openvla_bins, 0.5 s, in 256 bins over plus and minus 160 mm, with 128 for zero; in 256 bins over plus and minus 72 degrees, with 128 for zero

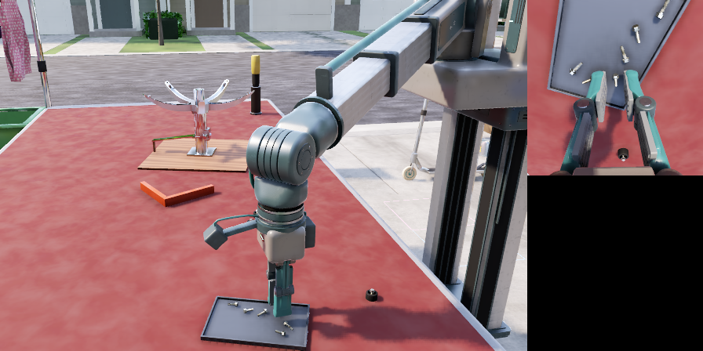R 24 185 698, 0 93 36, -26 -35 90, 17. Base. Camera 456, 0 -93 -36

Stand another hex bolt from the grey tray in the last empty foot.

132 133 131 127 128 128 21 128 128 128
